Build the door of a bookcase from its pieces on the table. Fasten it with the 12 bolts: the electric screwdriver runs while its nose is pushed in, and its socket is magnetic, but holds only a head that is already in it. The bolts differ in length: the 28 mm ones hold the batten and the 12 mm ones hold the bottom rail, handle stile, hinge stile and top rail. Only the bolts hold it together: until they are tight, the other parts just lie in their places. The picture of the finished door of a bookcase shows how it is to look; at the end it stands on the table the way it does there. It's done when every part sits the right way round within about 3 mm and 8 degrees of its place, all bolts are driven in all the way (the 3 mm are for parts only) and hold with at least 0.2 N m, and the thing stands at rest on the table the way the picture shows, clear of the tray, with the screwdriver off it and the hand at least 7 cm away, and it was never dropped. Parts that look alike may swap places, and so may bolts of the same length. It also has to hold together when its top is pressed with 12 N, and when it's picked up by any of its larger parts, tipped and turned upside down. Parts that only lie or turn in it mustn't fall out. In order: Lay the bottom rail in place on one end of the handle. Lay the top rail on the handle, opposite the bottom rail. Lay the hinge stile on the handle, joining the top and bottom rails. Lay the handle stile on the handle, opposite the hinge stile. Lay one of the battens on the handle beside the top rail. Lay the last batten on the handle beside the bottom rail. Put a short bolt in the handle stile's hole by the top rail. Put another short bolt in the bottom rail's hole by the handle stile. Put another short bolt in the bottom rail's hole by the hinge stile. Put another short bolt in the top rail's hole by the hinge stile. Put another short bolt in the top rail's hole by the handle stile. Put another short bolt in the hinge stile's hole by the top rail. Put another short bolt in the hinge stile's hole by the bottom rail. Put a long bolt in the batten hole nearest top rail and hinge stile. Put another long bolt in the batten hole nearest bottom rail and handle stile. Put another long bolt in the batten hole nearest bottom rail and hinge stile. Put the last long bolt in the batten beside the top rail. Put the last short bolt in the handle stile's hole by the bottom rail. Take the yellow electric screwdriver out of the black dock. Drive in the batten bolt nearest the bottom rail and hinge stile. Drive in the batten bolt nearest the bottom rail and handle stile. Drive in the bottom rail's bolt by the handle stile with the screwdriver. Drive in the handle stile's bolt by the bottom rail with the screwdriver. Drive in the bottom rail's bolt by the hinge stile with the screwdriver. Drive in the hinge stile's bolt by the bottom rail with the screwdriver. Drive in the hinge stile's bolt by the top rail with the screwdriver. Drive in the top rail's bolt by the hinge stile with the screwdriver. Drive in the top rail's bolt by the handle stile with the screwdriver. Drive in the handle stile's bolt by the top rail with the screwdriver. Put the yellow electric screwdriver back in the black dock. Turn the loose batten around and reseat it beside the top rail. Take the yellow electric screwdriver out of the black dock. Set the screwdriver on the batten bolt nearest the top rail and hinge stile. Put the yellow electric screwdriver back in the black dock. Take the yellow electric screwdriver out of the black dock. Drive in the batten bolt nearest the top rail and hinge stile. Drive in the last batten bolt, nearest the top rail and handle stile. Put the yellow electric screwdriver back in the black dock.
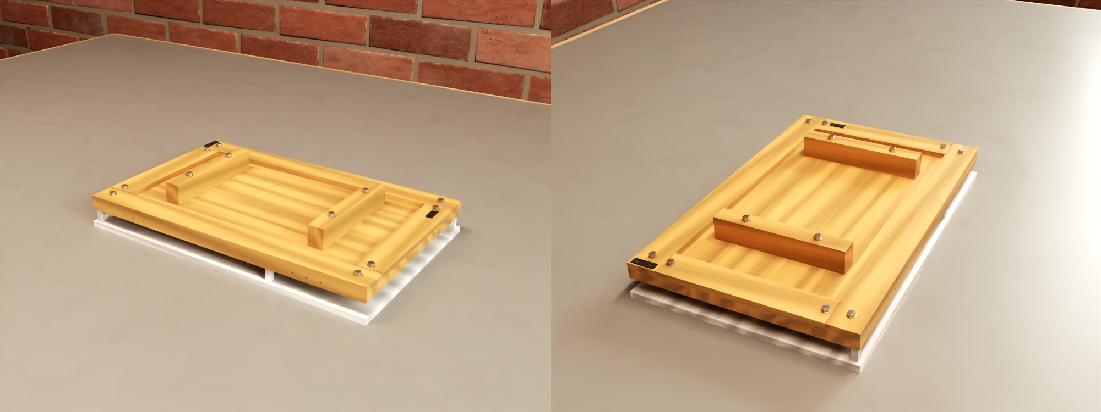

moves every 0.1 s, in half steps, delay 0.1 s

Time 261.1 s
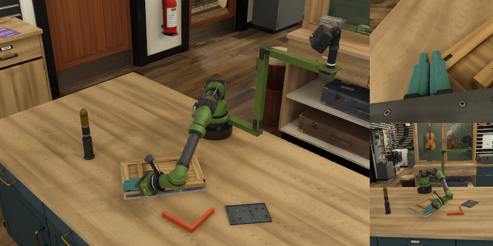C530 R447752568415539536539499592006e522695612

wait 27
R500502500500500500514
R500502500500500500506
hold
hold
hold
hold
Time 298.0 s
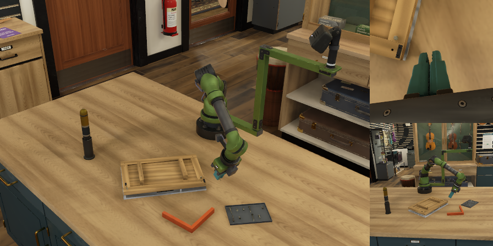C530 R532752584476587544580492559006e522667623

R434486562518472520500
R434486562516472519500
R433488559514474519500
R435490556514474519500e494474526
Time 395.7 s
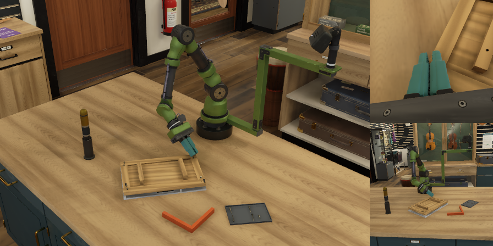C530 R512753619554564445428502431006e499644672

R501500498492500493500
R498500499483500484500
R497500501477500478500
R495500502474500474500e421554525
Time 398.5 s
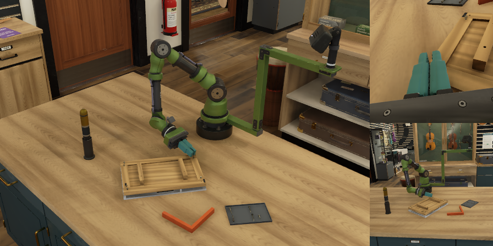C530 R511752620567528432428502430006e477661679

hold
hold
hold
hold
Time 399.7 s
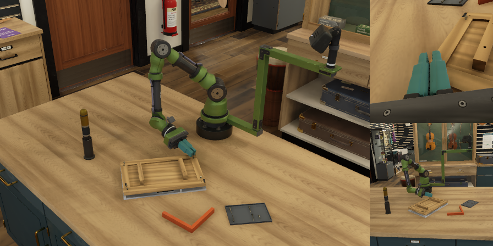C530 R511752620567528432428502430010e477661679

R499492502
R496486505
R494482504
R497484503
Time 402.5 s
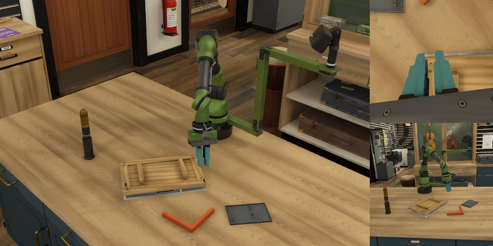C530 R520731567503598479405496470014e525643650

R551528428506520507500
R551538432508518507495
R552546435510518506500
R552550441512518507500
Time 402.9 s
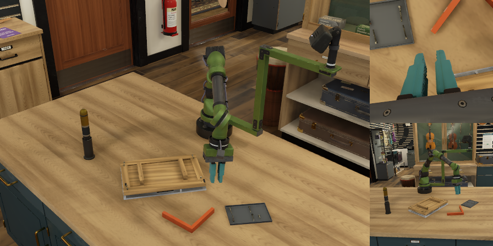C530 R531737551495599485401492485017e531654633

R549552447514516508500
R542550454512514507500
R535546462509510504500
R521538474506506502500
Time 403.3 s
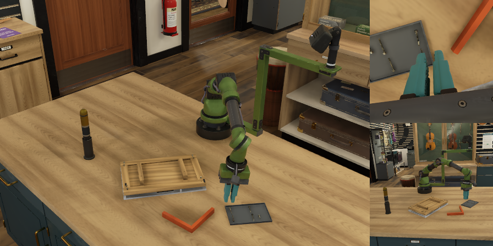C530 R541748540488599497401488496012e541675618

R510530485504504501500
R506516491
hold
hold
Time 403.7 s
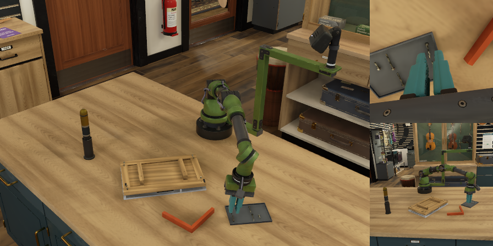C530 R544755536487599501401487499012e544688613

hold
hold
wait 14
R500504500
R501512498
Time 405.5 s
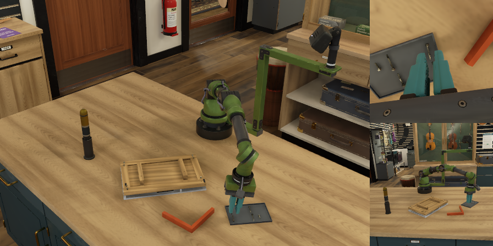C530 R544754536487599500401487499012e544688613

R500520496
R500528496
R500530496
R501526498
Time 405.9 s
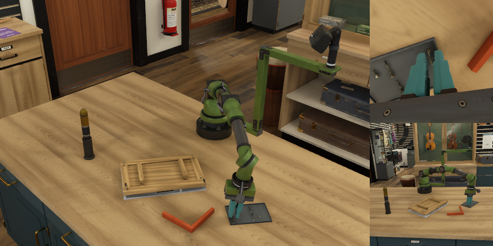C530 R544759535487599501401487499012e544690612

R501518498
R500514500
R500510500
hold
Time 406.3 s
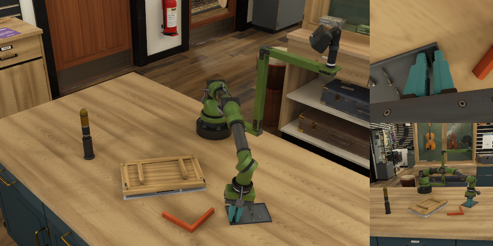C530 R544763535487599500401487499012e544693611

hold
hold
R500500500499500502488
hold
hold
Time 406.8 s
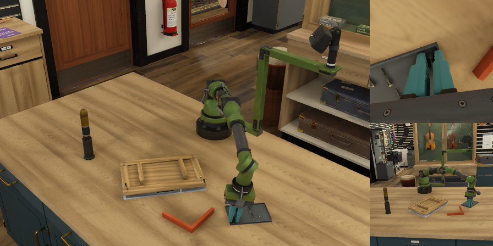C530 R544763535486599500401486499012e544693611

hold
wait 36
R500498500
R500496500
R498488499
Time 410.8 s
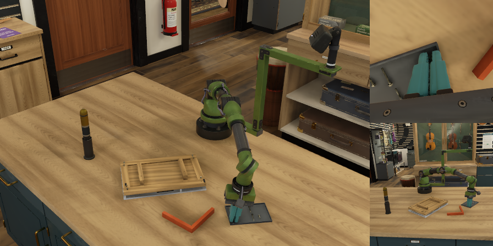C530 R544763535486599500401486499006e544693611

R497480501498498499500
R490470504496498499500
R479462509494498498500
R463452517490498498500e467418530
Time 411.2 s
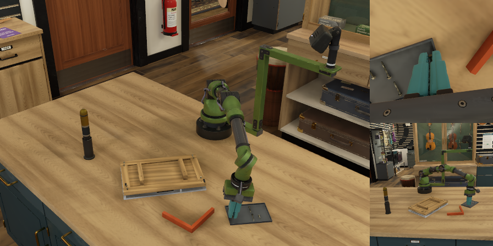C530 R543758536487599498401487498006e543688612

R449446525486496499500
R441442530484496498500
R435442534482496497500
R429444536480494496500
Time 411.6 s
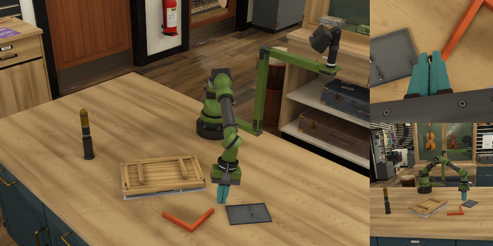C530 R531747541488598487401488497006e535668621

R430448541480494496500
R428454546480494496500
R426460550478494496500
R425470552478494496500
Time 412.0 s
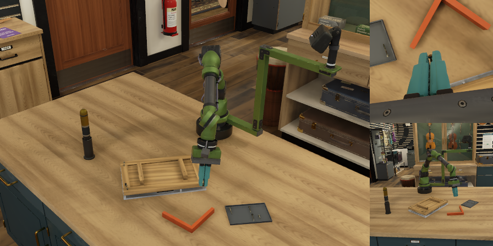C530 R516736550492595470401490494006e527652637

R426476556476494495500
R427480559476494495500
R427484559476492495500
R429488558476492495500
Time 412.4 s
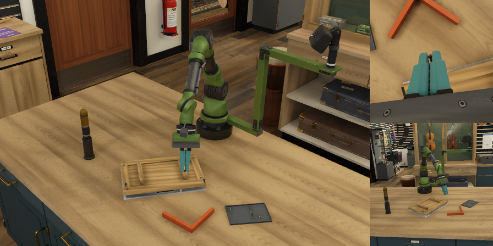C530 R500731563497588453401492491006e519642654

R432492561474494494500
R434500564475494492500e454496568
R435508566475492492500e452504561
R439518566475492492500e444512559
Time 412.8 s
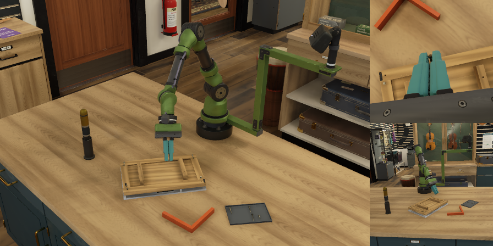C530 R486730576504578438401495487006e509640669

R442528565474492494500
R444536564476494495500
R448540561476494495500
R458538552481494494500e433550559
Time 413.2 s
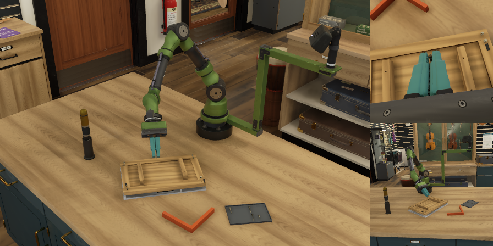C530 R474736590511565425401497483006e494645683

R468532543484496496500e457538537
R478522528490496498500
R490510513
R497502503500500500500
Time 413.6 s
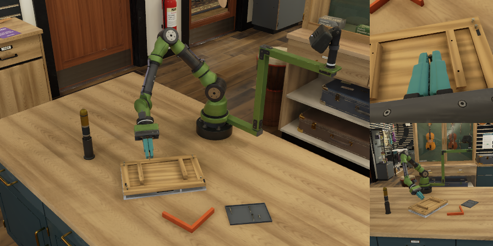C530 R468742598516556419402498480006e483654693

R500500500
hold
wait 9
R494502500e502498490
R486502497
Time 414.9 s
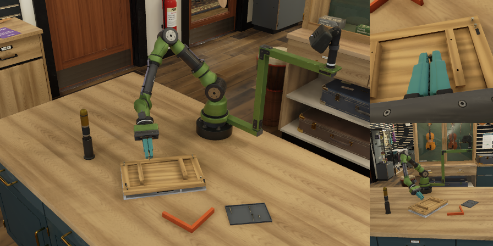C530 R468742598515557419402498480006e483654693

R478504491e496500477
R468506489
R465510490
R469514492
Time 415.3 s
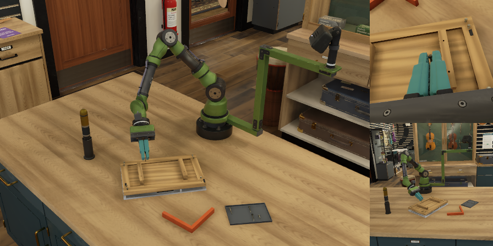C530 R463743596516557419402498480006e482655689

R479516494
R489514496
R496510499
R498506499
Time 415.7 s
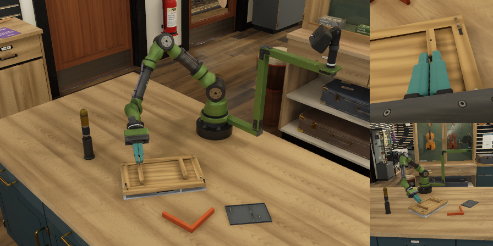C530 R458746595516557419402499480006e479658688

hold
R500502500
R500502500
hold
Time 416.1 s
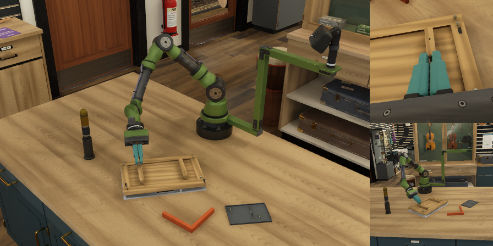C530 R458747595515557419402498480006e478659688

R501502498
R501504498
R500502500496500499500
R499502502492500499500
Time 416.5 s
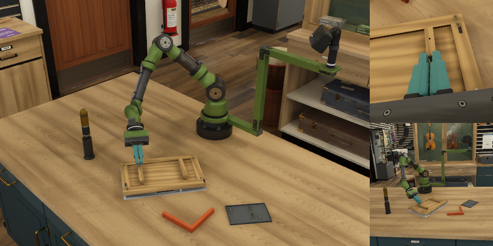C530 R458747595515557419402498480006e478659687

R501500503484500498500e480526524
R500500504474500494500e474536528
R500500504471500493500e472540527
R500500504472500495500e474540522
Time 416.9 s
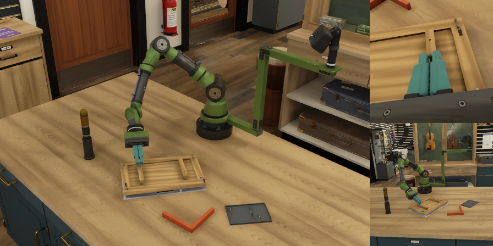C530 R458748595517546413402498480006e474664692

R499502504474500496500e477536514
R499502504476500495500e480534507
R499502504478500496500
R499502502482500497500e484530507
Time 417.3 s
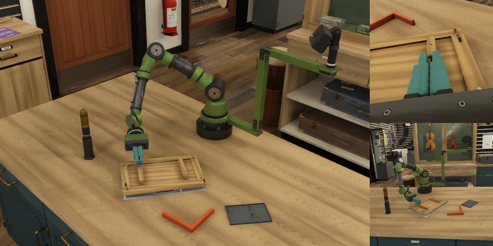C530 R458748596518527405402498481006e469672696

R499502502488500497500
hold
R500500500
hold
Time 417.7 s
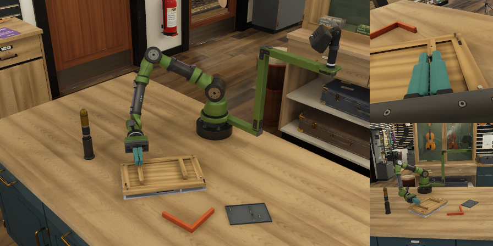C530 R458748597518518403402498481006e467677697

hold
hold
hold
hold
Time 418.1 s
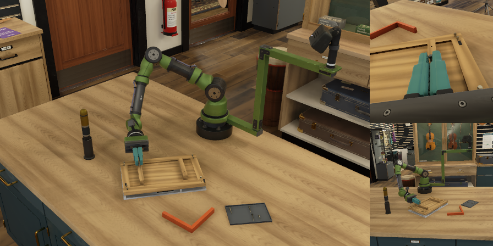C530 R458748597518518403402498481006e467677697

hold
hold
hold
hold
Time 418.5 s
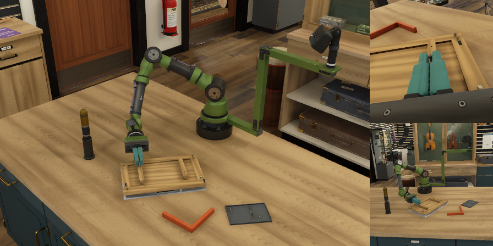C530 R458748597518518403402498481006e467677697

hold
hold
hold
hold
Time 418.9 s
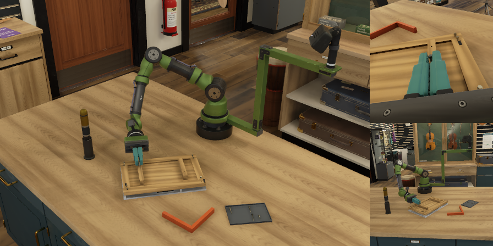C530 R458748597518518403402498481006e467677697

hold
hold
hold
R500500500500500500514
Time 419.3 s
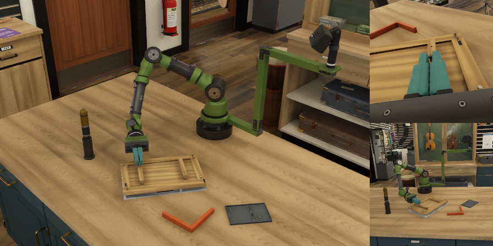C530 R458748597518518403402498481006e467677697

R500500500500500500506
hold
hold
hold
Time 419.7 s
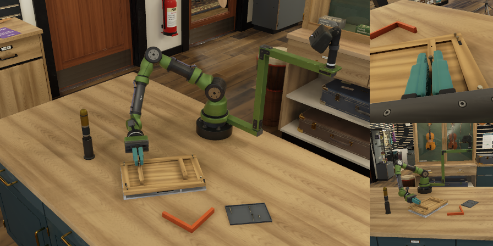C530 R458748597518518403402498481016e467677697

R500498500
R501494503e504488489
R500488504
R500482506e511476489
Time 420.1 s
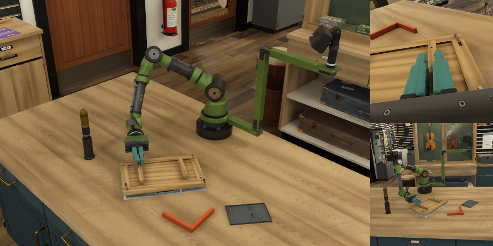C530 R458747597518518403402498481012e467676696

R500484504
R499488502500498500500e510480485
R503488497501496503500e512478477
R508482490501492507500
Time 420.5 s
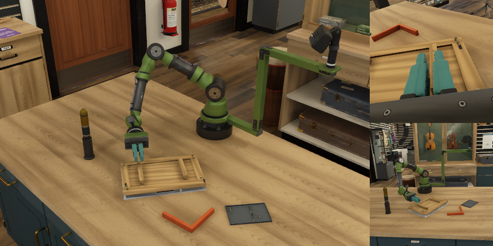C530 R458744598519518404402498480012e469671694

R517476483502488512500
R525472475503482514500
R532470470503476519500
R535470467504472521500
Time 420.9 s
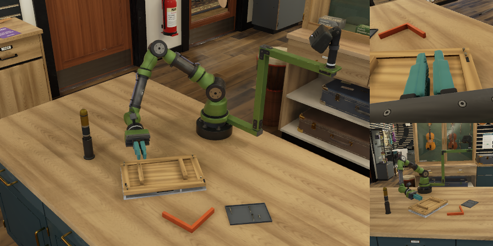C530 R462739594527523407405490470012e472666689

R537472467506470524500
R536474469506470524500
R535474471504472523500
R536476474502470522500
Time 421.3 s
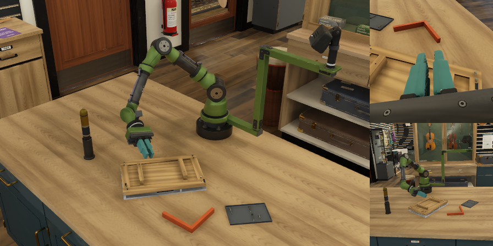C530 R470733587542532415417476449012e477660682

R536480474502470522500
R536486475503470520500
R535490477503470520500
R534496479502470522500
